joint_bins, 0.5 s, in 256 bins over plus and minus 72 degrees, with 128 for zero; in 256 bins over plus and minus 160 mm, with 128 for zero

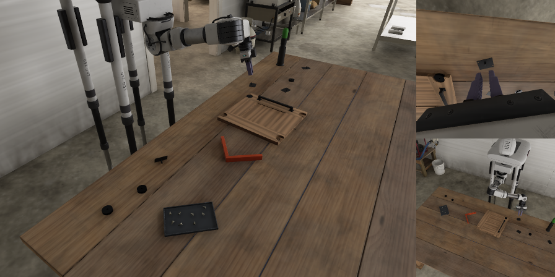R joints 5 106 -96 124 -97 79 -77, 521 350 73, 27 8 -96, -30 95 0, 16. Torso joints 553. Base. Camera 1105 -910 672, -45 66 -60, 83 56 0

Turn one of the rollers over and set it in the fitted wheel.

120 132 113 141 92 133 156 37 128 128 128 128
